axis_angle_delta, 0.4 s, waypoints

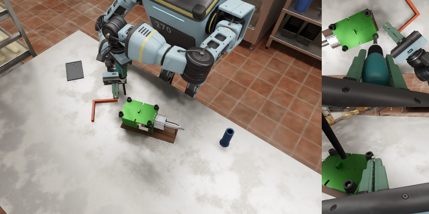R 468 -49 157, 68 68 -27, 71 -71 1, 2. L 445 -7 333, 1 0 -100, -25 -97 0, 34. Base. Camera 914 551 1074, -47 -35 -81, -62 79 2

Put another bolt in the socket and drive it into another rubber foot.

right position: 0.0 -0.1 -0.1; rotation: 0.19 0.69 -0.70 0.3; gripper: 0.0
left position: 0.4 -0.4 0.0; rotation: 0.00 0.00 -1.00 5.0; gripper: 0.1
base: 0.0 0.0 0.0
